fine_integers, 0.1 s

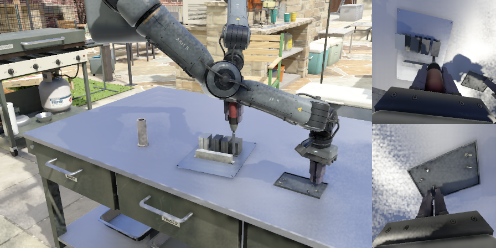R 599 -191 26, 3 4 -100, -69 72 0, 10. L 355 10 166, 3 7 -100, 91 -42 0, 34. Base. Camera 212 -1180 601, -2 93 -36, 100 1 -3
59894,-19114,2633,-11555,28719,334,984,35461,1043,16579,-26082,-16744,-982,3405,0,0,0

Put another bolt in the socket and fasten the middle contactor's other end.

59820,-19054,1989,-11625,28677,332,992,35472,1073,16263,-26090,-16740,-992,1012,-2,14,-2
